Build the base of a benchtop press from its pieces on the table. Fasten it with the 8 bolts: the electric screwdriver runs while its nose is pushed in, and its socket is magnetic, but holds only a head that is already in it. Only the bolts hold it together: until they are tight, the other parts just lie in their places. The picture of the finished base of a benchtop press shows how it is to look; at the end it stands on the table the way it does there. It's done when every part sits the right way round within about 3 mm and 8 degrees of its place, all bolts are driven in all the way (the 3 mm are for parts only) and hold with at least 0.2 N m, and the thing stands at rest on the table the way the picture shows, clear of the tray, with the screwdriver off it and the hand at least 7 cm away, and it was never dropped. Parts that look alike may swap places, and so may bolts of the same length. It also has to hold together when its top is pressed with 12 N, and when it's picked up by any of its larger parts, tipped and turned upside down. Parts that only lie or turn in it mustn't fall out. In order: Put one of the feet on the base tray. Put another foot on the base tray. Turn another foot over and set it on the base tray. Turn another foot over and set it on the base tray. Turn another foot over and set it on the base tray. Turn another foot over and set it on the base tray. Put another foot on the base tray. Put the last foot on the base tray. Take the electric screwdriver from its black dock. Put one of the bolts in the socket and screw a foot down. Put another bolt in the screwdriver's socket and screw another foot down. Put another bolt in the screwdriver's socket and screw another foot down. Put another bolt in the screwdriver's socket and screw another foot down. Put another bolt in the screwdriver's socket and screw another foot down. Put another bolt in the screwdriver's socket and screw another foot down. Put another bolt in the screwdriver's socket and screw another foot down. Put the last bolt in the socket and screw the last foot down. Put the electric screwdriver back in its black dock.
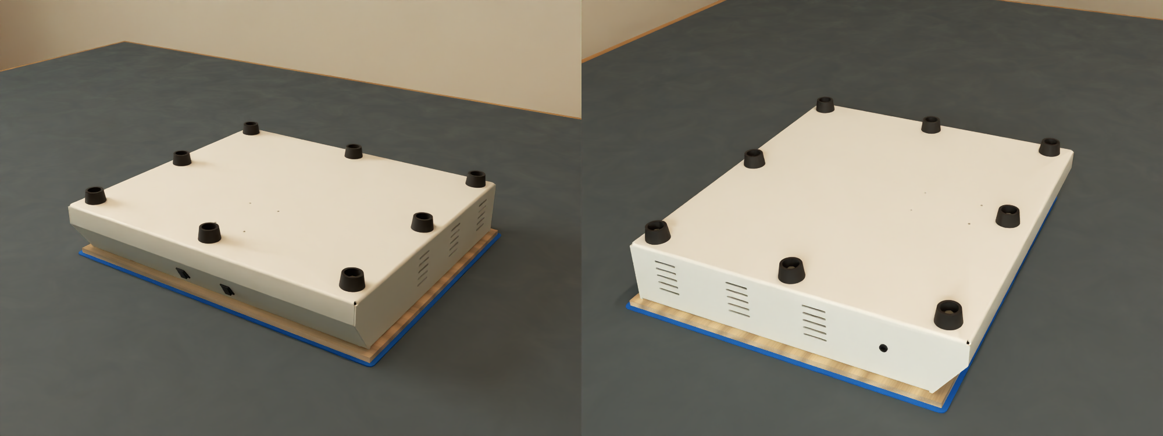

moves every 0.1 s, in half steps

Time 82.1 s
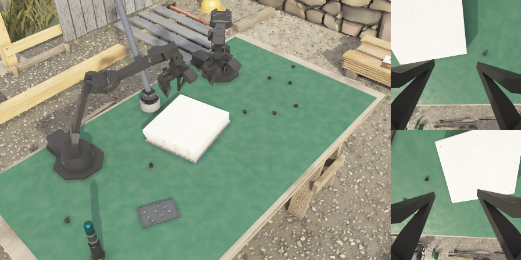C542 R477751580498600500569501572066 L523757606500600502570498572066

R498482500502500494500 L500482502494500500500
hold
hold
hold
R496482498
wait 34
R494484494
R489488485500496494500
R482502473502490494500
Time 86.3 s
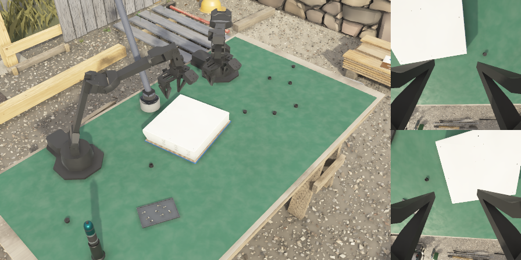C542 R477752580497600499568502574066 L523757606500600502570498572066

R472520456502482492500
R465542440503476490468
R458562429503472490500
R452574423503470490500
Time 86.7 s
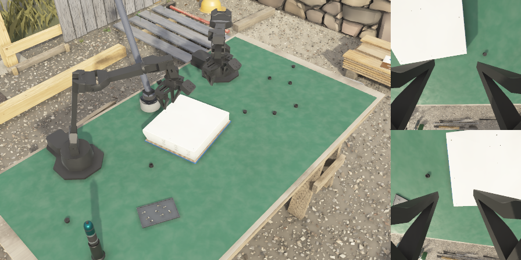C542 R472762572499600500556501583050 L523757606500600502570498572066

R448582421503470490500
R448586421503470490500
R450588421503470490500
R452590423501470490500
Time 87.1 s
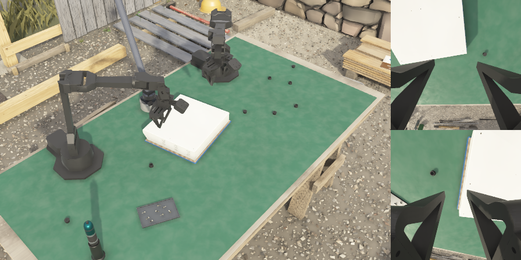C542 R464779560501600501540499592034 L523757606500600502570498572066

R454590425501472490500
R456594429500472492500
R460598434500474494500
R463598440498476494500
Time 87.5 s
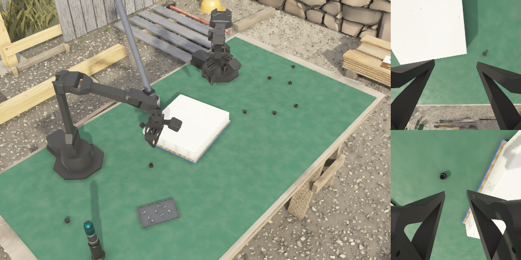C542 R457796549502600501524499597034 L523757606500600502570498572066

R471588448498478494500
R478578459498482494500
R486566469498486496500
R491548479
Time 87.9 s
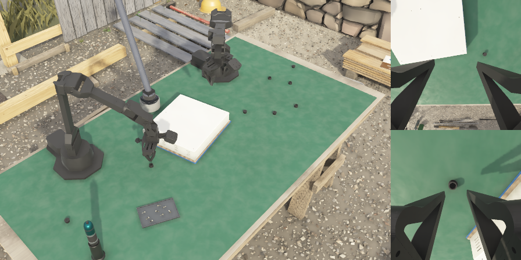C542 R453809543504600501514499599034 L523757606500600502570498572066

R497532488
R498518494500498498500
hold
R502502496
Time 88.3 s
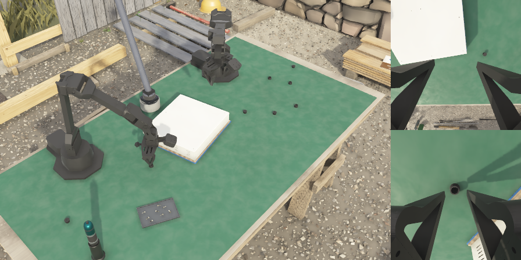C542 R452812542504600501512499599034 L523757606500600502570498572066

hold
R502498496
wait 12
L500480502
hold
hold
R502500496
R504504496
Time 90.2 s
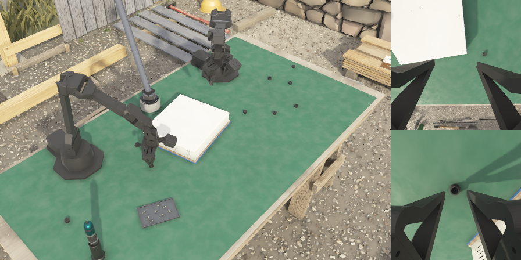C542 R452812542504600501512499599034 L523757606500600502570498572066

R502510496
R502518496
R502520494
R502520494
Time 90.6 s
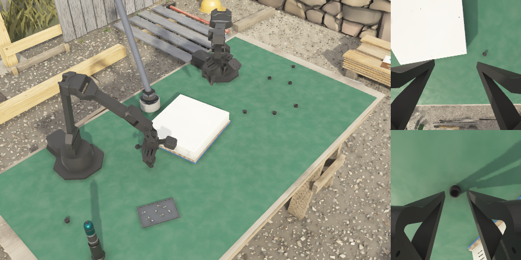C542 R452815542504600501512499599034 L523757606500600502570498572066

R502516494
R502510496
R502506496
hold
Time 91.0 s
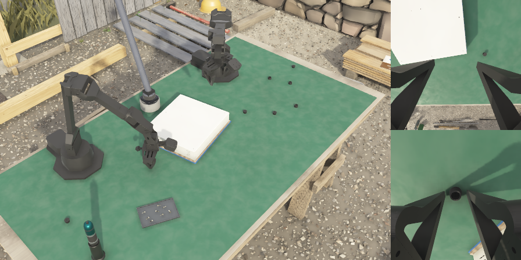C542 R453818542504600501512499599034 L523757606500600502570498572066

hold
R502498496500502498478
hold
hold
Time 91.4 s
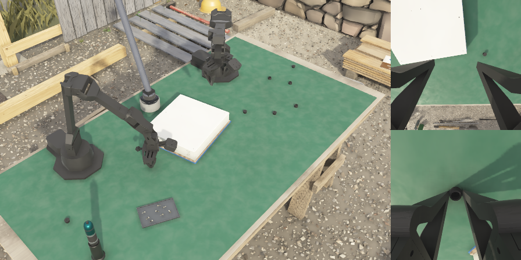C542 R453818542504600501512499599019 L523757606500600502570498572066

R500496496
hold
hold
hold
R500496496500502500490
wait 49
R506488498500500496500 L506482504
R512476503500498494500 L518484507
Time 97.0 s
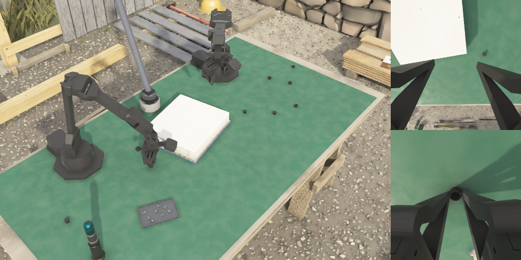C542 R452818542504600501512499599018 L523757606500600502570498572066

R516460507500498492500 L541492514
R515440511500496492500 L569500522492498502500
R519422525499490490500 L597506528492494500500
R518408543499484490500 L614516533
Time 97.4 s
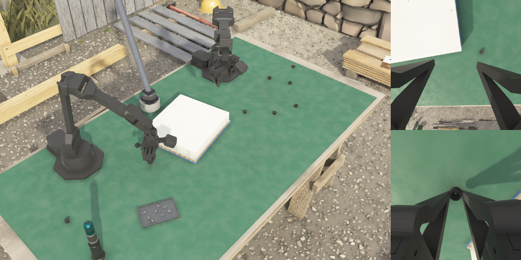C542 R452812543504600501510499599018 L533761609500600502570498572066

R514400567500474492500 L624524535492492500468
R511394589500468492500 L628528535
R510396609500460492500 L628528537492492500500
R507400623500456492500 L628528537492492498500
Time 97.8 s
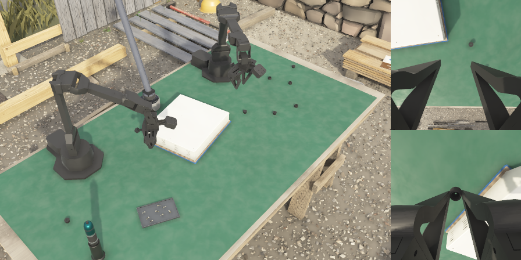C542 R453799557504600501493499600018 L552769614500600502567498574043

R505412630502452492500 L626534539492492498500
R502428634502452494500 L626542537494492498500
R499448628502456496500 L628546537496492500500
R495468616502462496500 L628544537496492500500
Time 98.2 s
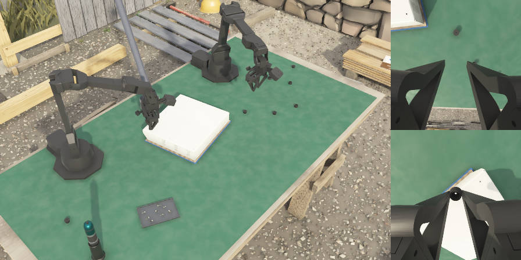C542 R452791577504600503469499595018 L572778620500600501565499576034

R491494592500470496500 L628548537496492500500
R486516563500480498500 L626550537
R488524537500488498500 L626548535496494498500
R491524520 L628544531494496496500
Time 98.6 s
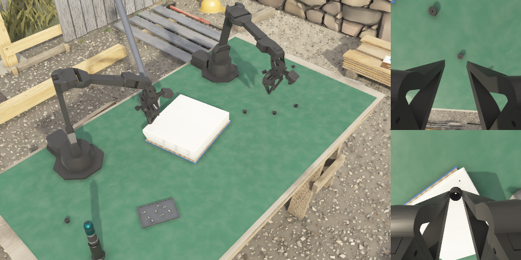C542 R449793586503600503458499591018 L592787625500600501562500578034

R494516508 L629544529494496496500
L631546530494498494500
L629546529
R500498504 L624550531494500494500
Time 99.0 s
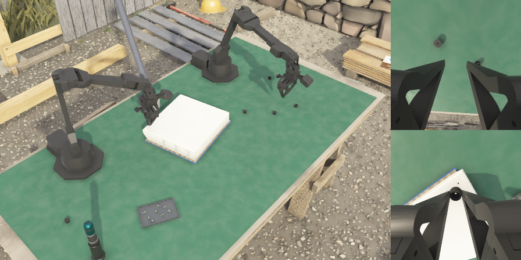C542 R449795587503600503458499591018 L610797631500600500562500579034

L614552531494500494500
L601550526494502494500
L577548520
L551544517496502496500
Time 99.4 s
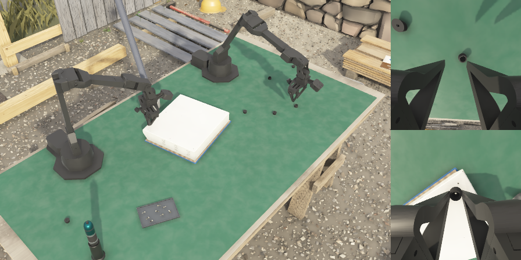C542 R449795587503600503458499591018 L624807636501600499562500578034

L529536510498502498500
L518524507
L510514505
hold
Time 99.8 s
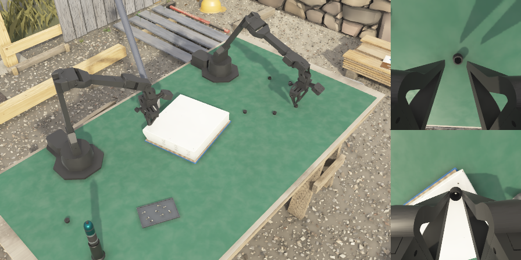C542 R449795587503600503458499591018 L626813637501600499563500578034

hold
hold
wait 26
R500496504
R498502506 L506494502
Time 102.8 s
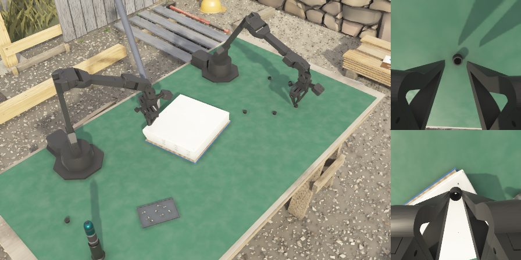C542 R449795587503600503458499591018 L626813637501600499563500578034

R496508506 L508500502
R494516506 L510508503
R494522506 L510512505
R492526506 L510514505
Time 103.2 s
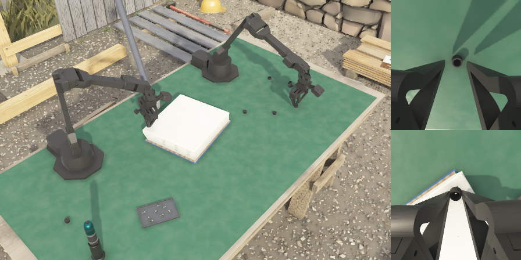C542 R448798587503600503458499591018 L627815637501600499563500577034

R494524506 L508512504
R494520506 L508508502
R496514504 L506502502498500498478
R496508504
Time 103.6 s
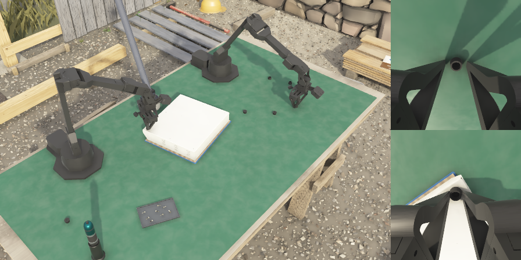C542 R447802587503600503458499591018 L627818637501600499563500577029

R498504504502500498516
hold
hold
hold
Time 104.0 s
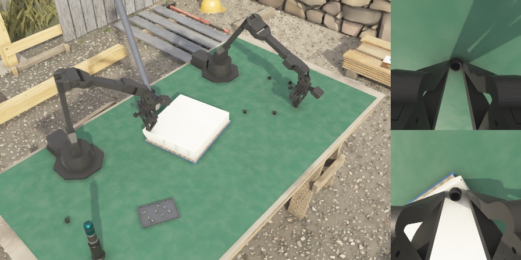C542 R447803587503600503458498591034 L627818638501600499563500578018

hold
L506492500498500498490
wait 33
R504488504 L506478496496500496500
R510474503502502494500 L507460488494502494500
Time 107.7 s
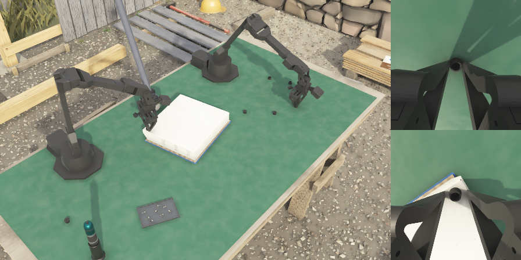C542 R446803587503600503458498591034 L627818638501600499563500578018

R506462496 L503440482494504492500
R499452486502504494500 L495424480492506492500
R488444467502510494500 L478408473492510492500
R475444442502516494500 L452404469494514494500
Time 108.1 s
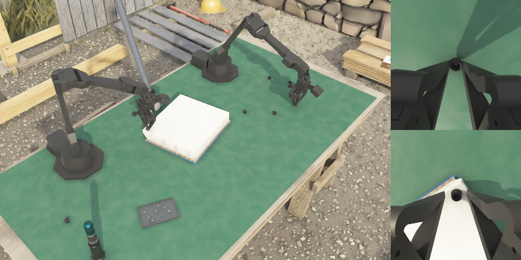C542 R445799585503600503459499591034 L625814637501600499564500577018

R459454416502524496500 L420408463494522496500
R446464393502532498500 L394412458496528496500
R437476380502538498500 L379418451494532496500
R431484374502544498500 L371422447494534496500
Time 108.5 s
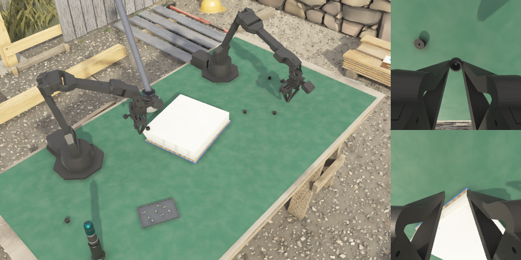C542 R437794571503600503473498596034 L612804632501600499573500569018

R429492374500550496500 L367428446494536496500
R429496372500556494500 L365432448496538496500
R429498372500564494500 L365434448494540496500
R429500372500572492500 L365436450494540498500
